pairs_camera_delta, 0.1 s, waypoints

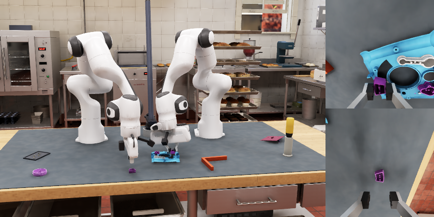R -143 225 1606, -1 98 20, 22 20 -95, 34. L 48 203 1784, 17 97 15, -94 11 33, 19. Camera 612, 0 -98 -20

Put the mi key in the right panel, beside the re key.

R: position x=+0 y=-1 z=+0 | L: position x=+0 y=+6 z=+2 rotation rx=+0.0 ry=+0.6 rz=+0.2 grip=-19
